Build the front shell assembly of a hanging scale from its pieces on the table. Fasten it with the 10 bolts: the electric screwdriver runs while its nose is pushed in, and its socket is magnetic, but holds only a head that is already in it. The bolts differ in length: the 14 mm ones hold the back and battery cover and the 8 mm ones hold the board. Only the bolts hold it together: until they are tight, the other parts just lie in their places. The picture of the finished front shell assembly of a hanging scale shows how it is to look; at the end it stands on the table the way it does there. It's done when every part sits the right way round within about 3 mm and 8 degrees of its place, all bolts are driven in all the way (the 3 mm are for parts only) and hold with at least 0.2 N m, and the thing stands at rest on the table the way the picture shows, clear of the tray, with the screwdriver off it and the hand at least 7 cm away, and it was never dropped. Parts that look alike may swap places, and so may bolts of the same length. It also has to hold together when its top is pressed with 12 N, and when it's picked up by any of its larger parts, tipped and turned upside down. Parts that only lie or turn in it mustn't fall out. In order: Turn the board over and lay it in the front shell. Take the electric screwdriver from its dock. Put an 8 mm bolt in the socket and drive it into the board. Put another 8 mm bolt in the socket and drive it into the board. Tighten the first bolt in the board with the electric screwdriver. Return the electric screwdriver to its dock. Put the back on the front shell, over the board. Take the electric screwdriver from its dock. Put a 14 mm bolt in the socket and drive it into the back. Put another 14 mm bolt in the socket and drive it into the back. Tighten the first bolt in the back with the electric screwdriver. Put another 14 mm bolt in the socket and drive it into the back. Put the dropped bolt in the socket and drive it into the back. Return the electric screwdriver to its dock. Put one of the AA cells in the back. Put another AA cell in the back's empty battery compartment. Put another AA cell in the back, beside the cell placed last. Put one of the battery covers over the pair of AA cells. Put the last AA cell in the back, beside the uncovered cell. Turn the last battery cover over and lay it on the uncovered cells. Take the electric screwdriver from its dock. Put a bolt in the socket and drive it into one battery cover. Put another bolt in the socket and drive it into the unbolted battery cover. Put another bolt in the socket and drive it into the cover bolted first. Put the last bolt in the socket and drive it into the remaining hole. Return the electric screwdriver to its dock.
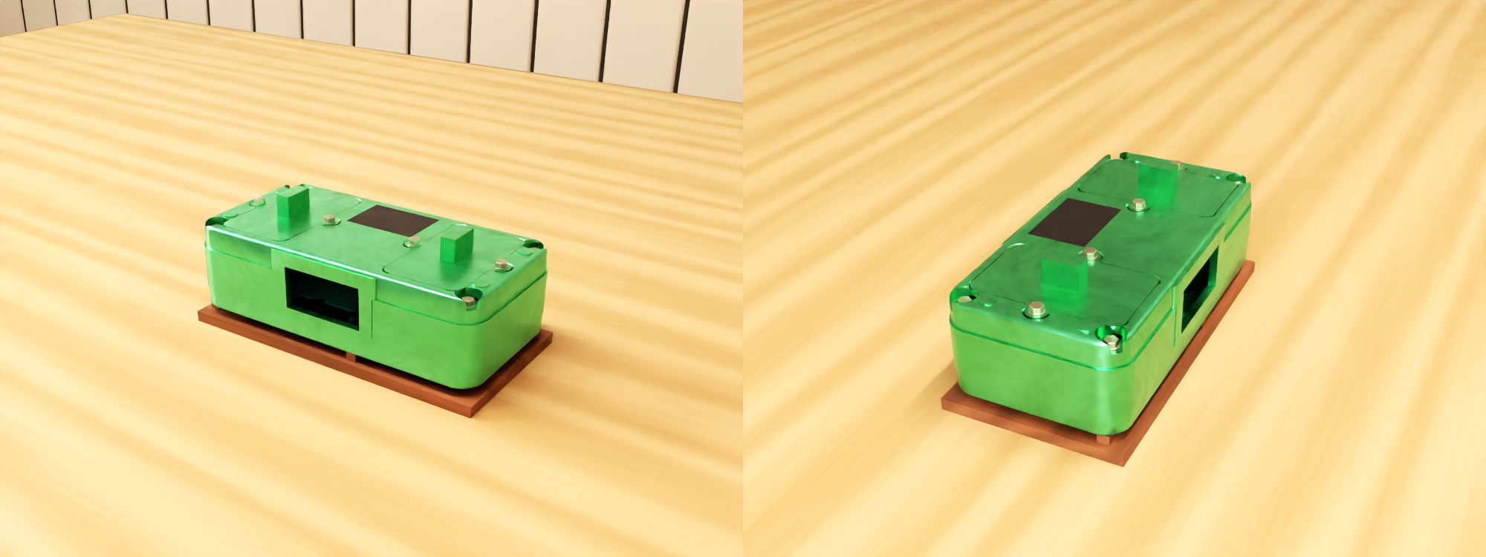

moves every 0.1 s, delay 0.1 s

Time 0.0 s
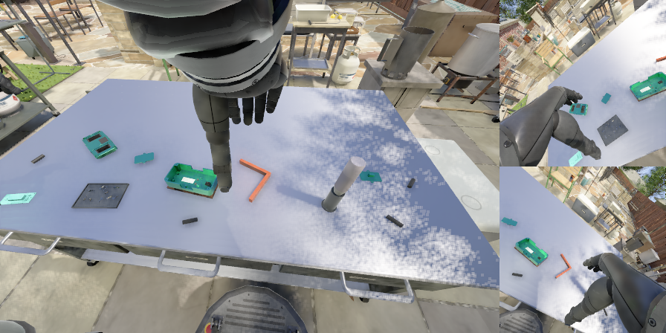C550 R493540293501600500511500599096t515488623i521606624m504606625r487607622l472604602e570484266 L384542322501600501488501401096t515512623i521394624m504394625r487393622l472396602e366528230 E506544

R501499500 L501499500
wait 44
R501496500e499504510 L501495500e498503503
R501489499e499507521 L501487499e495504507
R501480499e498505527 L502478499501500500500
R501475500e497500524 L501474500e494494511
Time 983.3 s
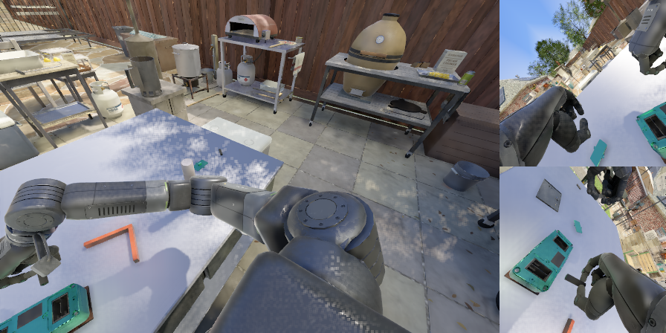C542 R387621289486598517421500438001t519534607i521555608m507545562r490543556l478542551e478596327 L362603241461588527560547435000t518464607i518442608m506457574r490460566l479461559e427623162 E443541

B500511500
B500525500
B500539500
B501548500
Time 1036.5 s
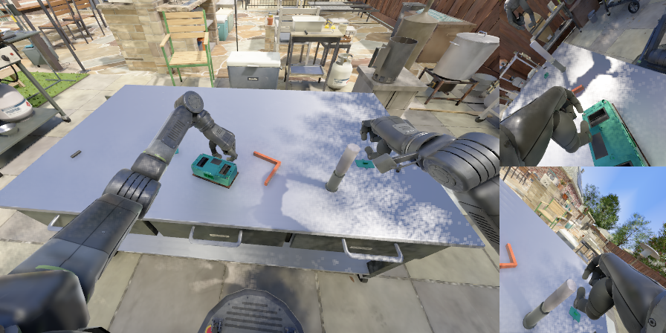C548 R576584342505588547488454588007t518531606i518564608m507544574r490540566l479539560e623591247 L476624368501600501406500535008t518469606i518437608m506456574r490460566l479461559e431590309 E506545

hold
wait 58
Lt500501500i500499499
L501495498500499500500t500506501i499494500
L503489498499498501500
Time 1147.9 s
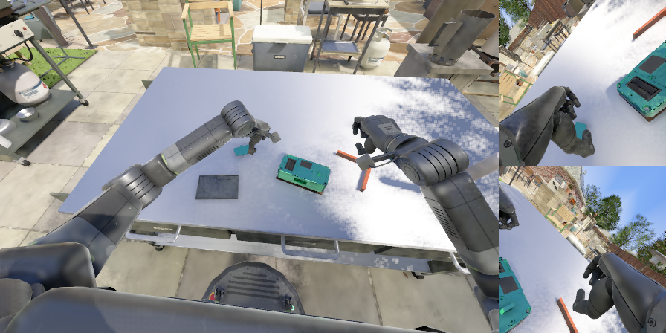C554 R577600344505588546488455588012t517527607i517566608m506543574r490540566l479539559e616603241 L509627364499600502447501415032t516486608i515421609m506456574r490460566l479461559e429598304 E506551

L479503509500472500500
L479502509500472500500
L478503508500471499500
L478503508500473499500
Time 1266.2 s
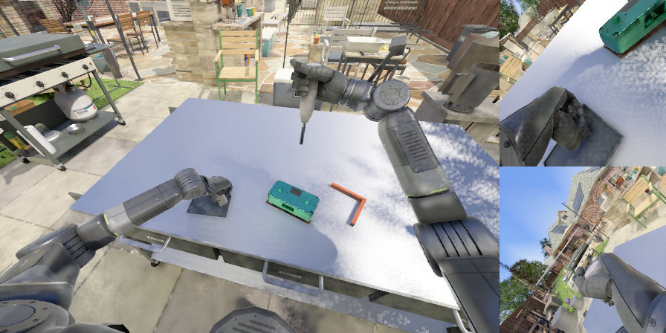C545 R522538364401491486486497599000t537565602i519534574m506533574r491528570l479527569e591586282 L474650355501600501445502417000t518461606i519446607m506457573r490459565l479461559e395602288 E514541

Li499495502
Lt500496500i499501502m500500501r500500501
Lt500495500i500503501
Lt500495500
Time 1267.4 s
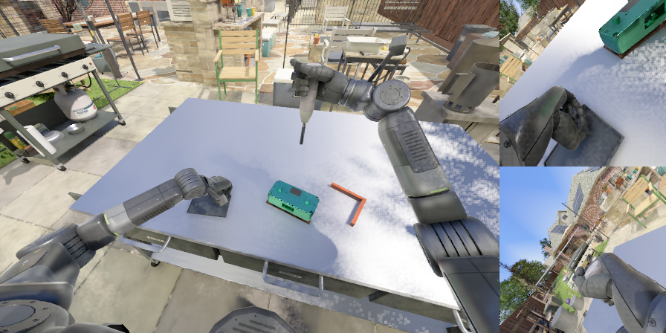C545 R522538364401491486486497599000t537565602i519534574m505533574r491528570l479527569e591586282 L474649355501600501445502417000t518460606i519446607m506457569r491459561l478460555e395602288 E514541

Ri501511480 L499496499
L499495499
L500495499m500499499
Rm499509480
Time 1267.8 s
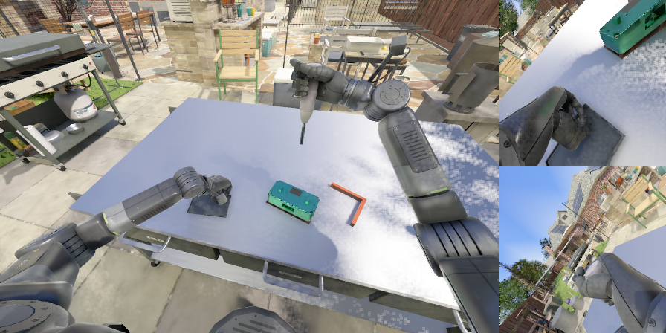C545 R522538364401491486486497599000t537565602i519534574m505533574r491528570l479527569e591586282 L473649355501600500445501417000t517459606i519446608m506457568r490458560l478459555e395601288 E514541

hold
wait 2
Li500503498
L501497499t500499500i500502499
L501492499m500501501r500500501
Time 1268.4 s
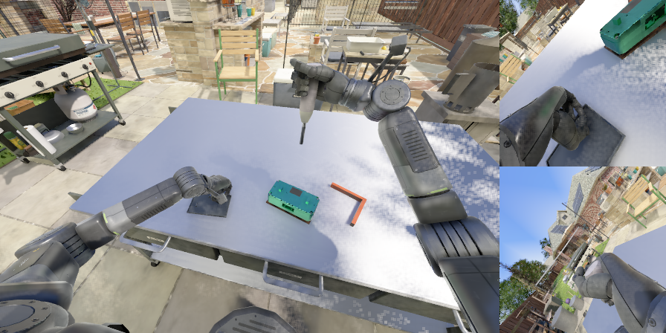C545 R522538364401491486486497599000t537565602i519534574m505533574r491528570l479527569e591586282 L473648355501600500445501417000t517459606i519446608m506456567r490458560l478459555e395601288 E514541

Rm500509480 L501487499m500501502l501501501
L500485499i500501499r500501502
L500487499m500500502l501501501
L500492499t500499500m500500502r500500502l500500501
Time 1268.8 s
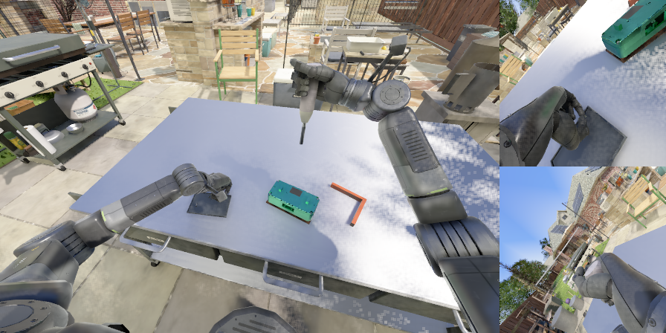C545 R522538364401491486486497599000t537565602i519534574m506533574r491528570l479527569e591586282 L474645355501600501445501417000t517459606i519446608m506457568r490459561l479460555e395600289 E514541

Lt501500500m500500502l500500501
Lt500501500r500500501l500500501
Lm500500501
Lt499500500i500501500r500500501l500500501
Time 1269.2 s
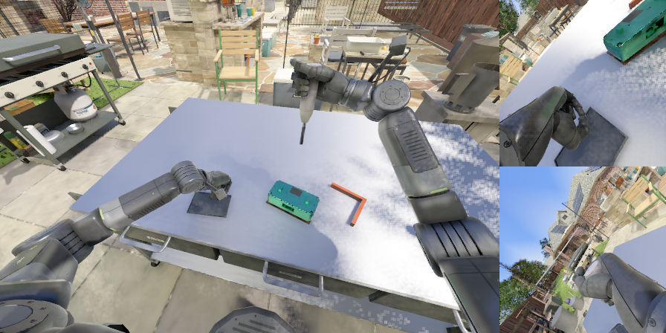C545 R522538364401491486486497599000t537565602i519534574m506533574r491528570l479527569e591586282 L474643355501600501445501417000t518459606i519446608m506457570r490459563l479461557e395599289 E514541

Lm500500501
Rm499509480
Lt500499500
hold
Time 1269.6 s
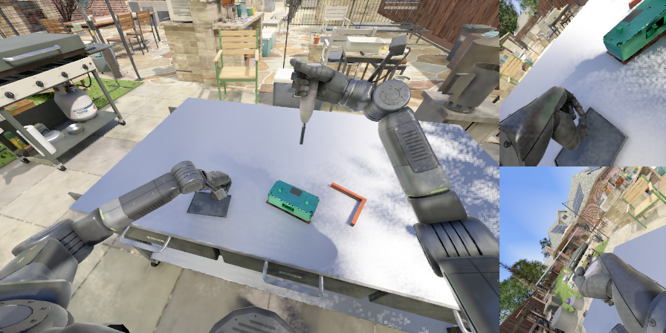C545 R522538364401491486486497599000t537565602i519534574m506533574r491528570l479527569e591586282 L473643355501600501445501417000t517460606i519447608m507457571r490459564l478461558e395599289 E514541

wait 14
Rm498509480
hold
hold
hold
hold
hold
Rm499509480
hold
hold
hold
hold
hold
Rl499512477
Rm500509480
hold
hold
hold
hold
hold
hold
hold
hold
Rl500512477
hold
Rm499509480
hold
hold
Lt500499499
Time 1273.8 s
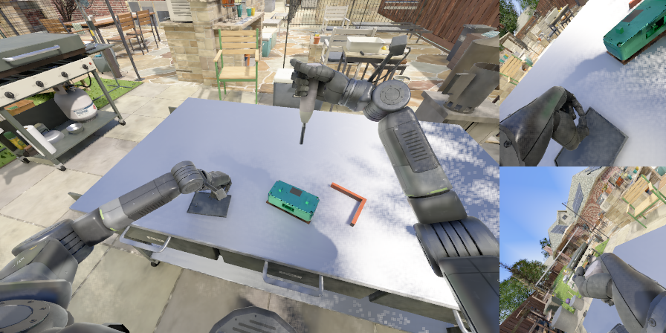C545 R522538364401491486486497599000t537565602i519534574m506533574r491528570l479527569e591586282 L473643355501600501445501417000t517460607i519447608m507457571r490459564l478461558e395599289 E514541

hold
hold
hold
hold
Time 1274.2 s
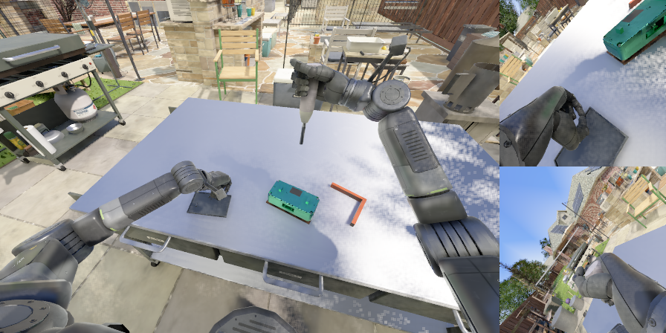C545 R522538364401491486486497599000t537565602i519534574m506533574r491528570l479527569e591586282 L473643355501600501445501417000t517460606i519446608m507457571r490459564l478461558e395599289 E514541

hold
L500494499
L500488499
L503482499502500502500
L507478499504501505500
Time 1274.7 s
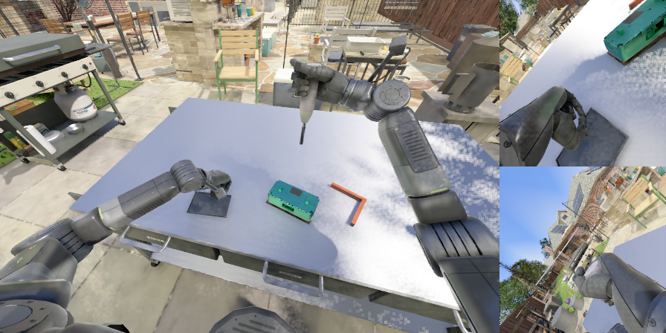C545 R522538364401491486486497599000t537565602i519534574m506533574r491528570l479527569e591586282 L473641355501600501445501417000t517460606i519446608m507457571r490459564l478461558e394599289 E514541

R496498499 L515478499508504510500
R491498501 L520481499512505516500
R478498505 L524483499515506519500
R467497508 L524482500516506520500
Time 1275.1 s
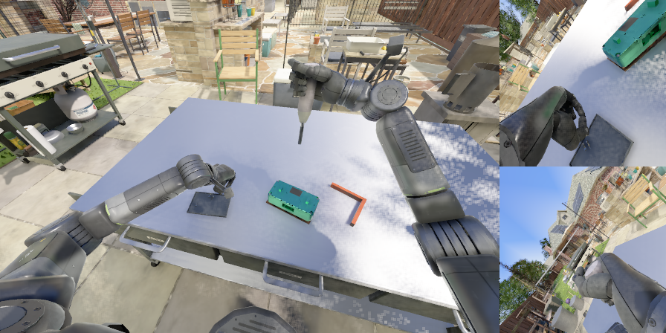C545 R520538364401491486486497599000t537565602i519534574m506533574r491528570l479527569e590586283 L478634355488599511441502419000t517460606i519446608m507457571r490459564l478461558e399599294 E514541

R454497510i501511481m498509480e476491515 L524482500517507520500
R448498510 L524482500517507521500
R445499511 L524483500517507521500
R447499511500501499500 L524483500516507521500e533495519
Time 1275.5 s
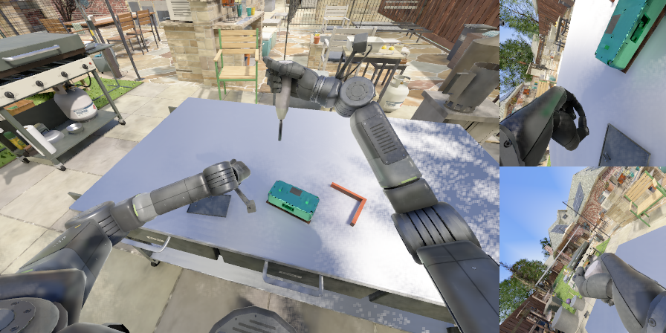C545 R503538368401491485486497599000t537565602i519534574m505533574r491528570l479527569e580583288 L486626356464587535433503425000t517460606i519446608m507457571r490459564l478461558e412600302 E514541

R457508505 L524484500516507520500
R471518496m499509480 L523483500517506520500
R489529488 L523484499516506520500
R503532482 L523485499516506520500
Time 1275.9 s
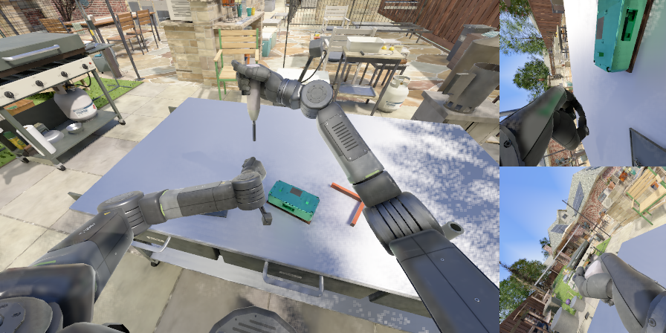C545 R487540371401492486486497599000t537565602i519534574m505533574r491528570l479527569e569583291 L494621358449567554427500432000t517460606i519446608m507457571r490459564l478461558e425599309 E514541

R511531481 L520487500514506517500
R510526483e514521485 L517490500511505513500
R506520488m500509480 L511492500508503509500
R502514493 L507494500505502506500
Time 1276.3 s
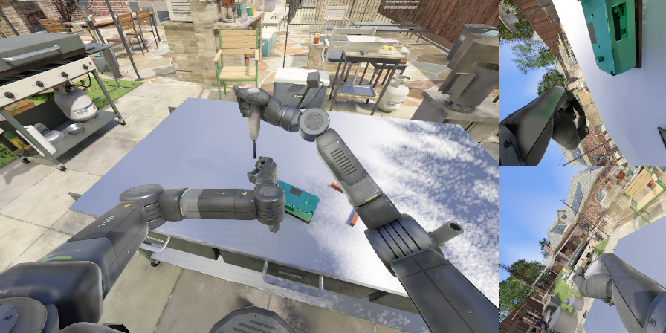C545 R487553365401491486487497599000t537565602i519534574m505533574r491528570l479527569e573594285 L502614358440539570423494437000t517459606i519446608m507457571r490459564l478461558e435596313 E514541

R500508497i501511480
hold
L500499499500500500500
hold
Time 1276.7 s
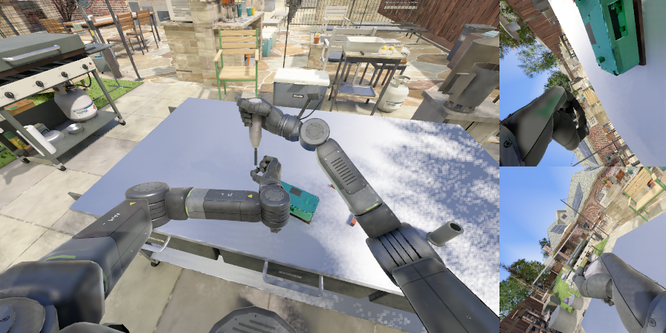C545 R488559363401491486487497599000t537565602i519534574m506533574r491528570l479527569e573597283 L504612359439531573422492438000t517459606i519446608m507457571r490459564l478461558e437596314 E514541

hold
hold
hold
hold
Rm499509480
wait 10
Ri502511480
hold
hold
hold
hold
hold
hold
Ri501511480
hold
hold
hold
hold
Rr498514478l499512478
hold
hold
hold
hold
Rl500512478
R501498498500499499500 L500498498500501500500
R501498497500497499500 L500498498500503500500
R502497496500493500500 L499498498500505500500
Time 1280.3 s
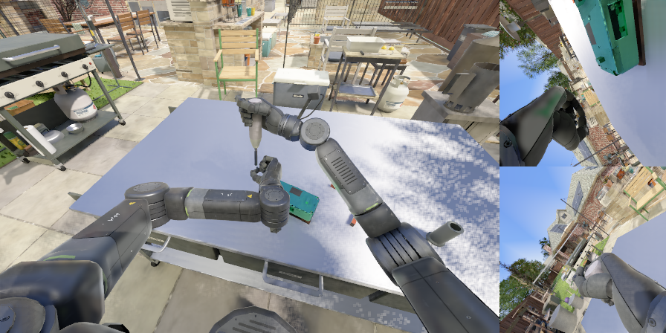C545 R488559363401491486486497599000t537565602i519534574m505533574r491528570l479527569e573597283 L504612359440531574421492439000t517459606i519446608m507457571r490459564l478461558e437596314 E514541

R502497494501490500500 L499498498500507499500e486494501
R502497493501487501500 L498498498500510498500
R502497492500485501500 L498497499501512498500
R502497493500485502500 L498498499500512499500
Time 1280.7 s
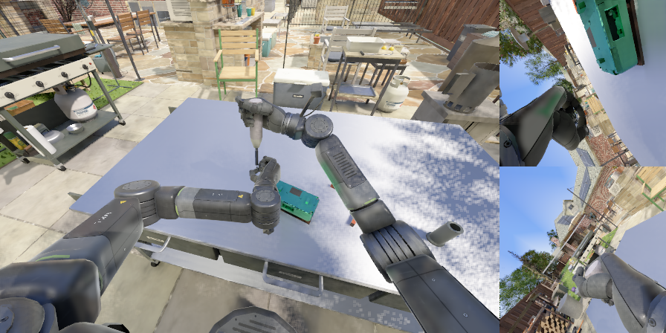C545 R489559361405490471471496596000t537565602i519534574m505533573r491528570l479527569e570596284 L504612359449532580415494449000t517459606i519446608m507457571r490459564l478461558e431594314 E514541

R502496493500487501500 L499498499500510499500
R502497494500491501500 L499498499500507499500
R502497496501494500500 L500498499500504499500
L501498498
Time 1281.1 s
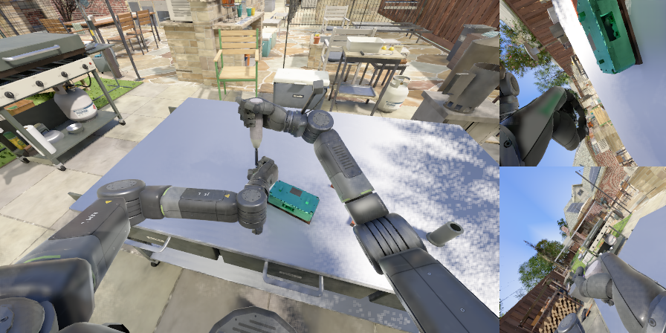C545 R490558359410487457458496590000t537565602i519534574m505533573r491528570l479527569e567593287 L504612359459532586409495459000t517459606i519446608m507457571r490459564l478461558e424592313 E514541

L501498499500501500500
L500499499
hold
R501498498
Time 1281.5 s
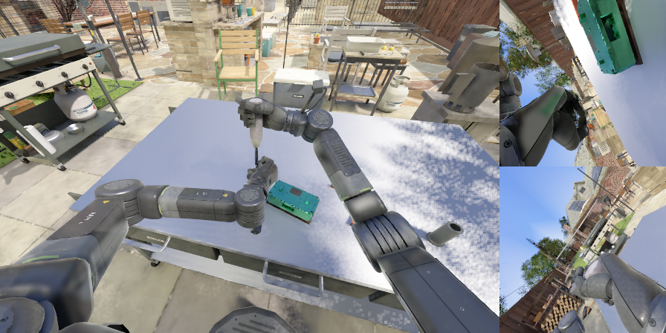C545 R490558358412487455455495589000t537565602i519534574m505533573r491528570l479527569e566592287 L504612359461532586408495461000t517459606i519446608m507457571r490459564l478461558e423592313 E514541

hold
hold
hold
hold
hold
Rt497508495
Ri502511480
hold
hold
hold
hold
Rl499512478
hold
hold
hold
hold
hold
hold
Ri501511480
hold
hold
Rm500509481
hold
hold
Rr499514478
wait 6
Lt501498499i501502499
Rm499509481 L501498500501502500500t501497498i501503498m500499498r500500498l501500498
L502497502501503499500m500500497r500500497
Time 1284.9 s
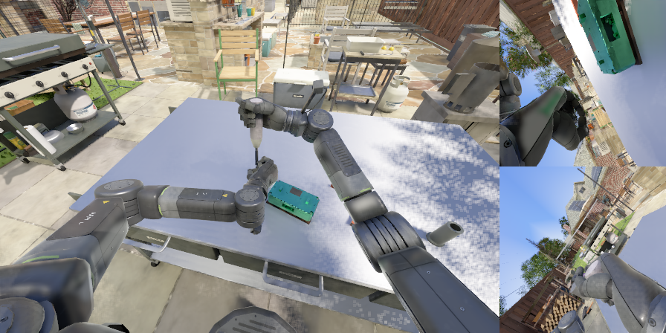C545 R490558358412487455455495589000t537565602i519534574m506533573r492528570l479527569e566592287 L504612359461532586408495461000t517459606i519447608m507457571r490459564l478461558e423592313 E514541

Rr498514478 L501496502500503499500m500500497l501499498
L501496501500502500500m500500497r500500497l500499498
L501496499
Lm500499498r500499498l500499498
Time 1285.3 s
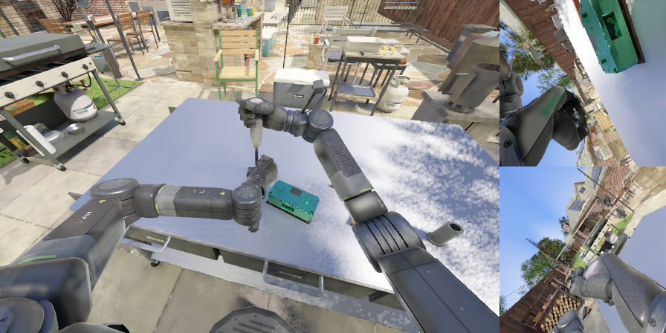C545 R490558358412487455455495589000t537565602i519534574m505533573r491528570l479527569e566592287 L505611360465532588407496464000t518459606i519447608m507457567r490459560l479460555e421591313 E514541

hold
Lr500499499
L500498499m500500499
hold
hold
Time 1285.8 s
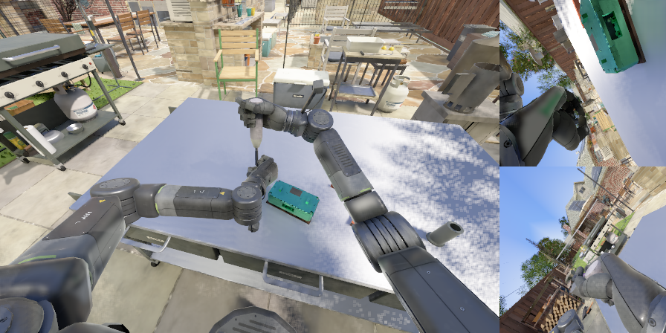C545 R490558358412487455455495589000t537565602i519534574m505533573r491528570l479527569e566592287 L505610360465532588407495464000t518459606i519447608m507456565r490458559l479459553e421591313 E514541

Ri502511480 L500498498
Rr498514479 L501498498
hold
hold
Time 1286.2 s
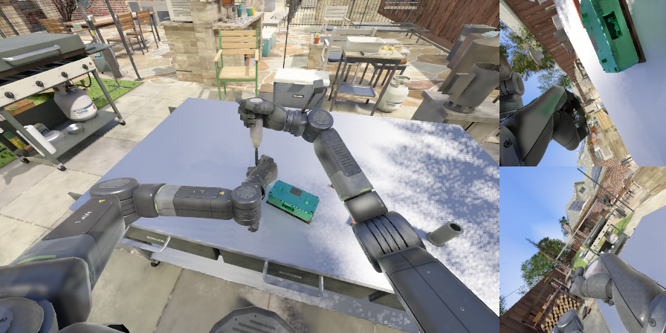C545 R490558358412487455455495589000t537565602i520534574m505533573r491528570l479527569e566592287 L504610360465532588407495464000t518459606i519447608m507456565r490458559l479459553e421591313 E514541

hold
L501498500
Rl500512477
L501498499
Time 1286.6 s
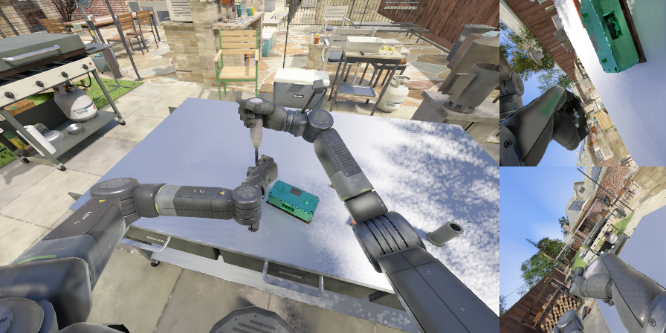C545 R490558358412487455455496589000t537565602i520534574m505533573r491528570l479527569e566592287 L505610360465532588407495464000t518459606i519447608m507456565r490458559l479459553e421591313 E514541

Rt496509495 L500498498
hold
L500498499
hold
Rt497509494
hold
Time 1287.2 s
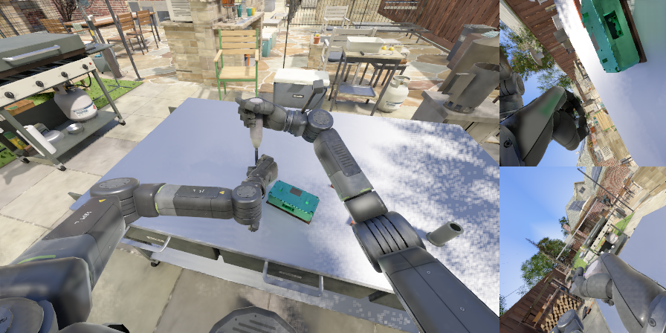C545 R490558358412487455455495589000t537565602i520534574m505533573r491528570l479527569e566592287 L505610360465532588407495464000t518460606i519447608m507456565r490458559l479459553e421590313 E514541

hold
hold
Ri501511479
Rl499512478
hold
hold
L501499498
L501500498
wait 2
L501500498
hold
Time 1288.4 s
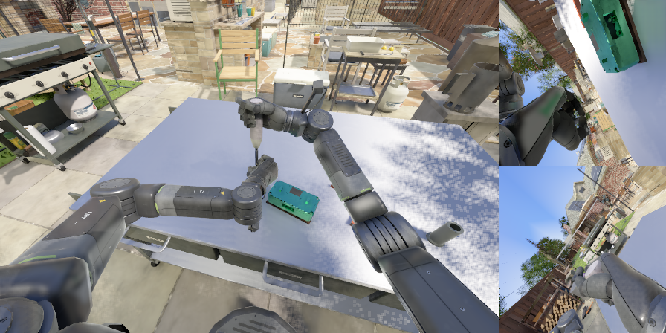C545 R490558358412487455455495589000t537565602i519534574m505533573r491528570l479527569e566592287 L505610360465532588407496464000t518460606i519447608m507456565r490458559l479459553e421591313 E514541

hold
hold
L500499499
hold
hold
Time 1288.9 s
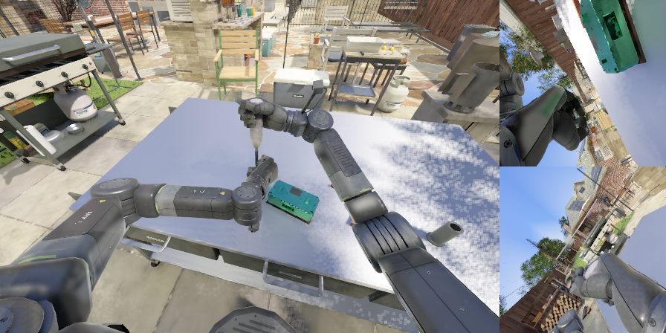C545 R490558358412487455455496589000t537565602i519534574m505533573r491528570l479527569e566592287 L505610360465532588407495464000t518460606i519447608m507456565r490458559l479459553e421591313 E514541

L500498499
L500499499t500498499i500502499
Ri502511480 Lt500499500i500501500
L500499499t500501500i500499500
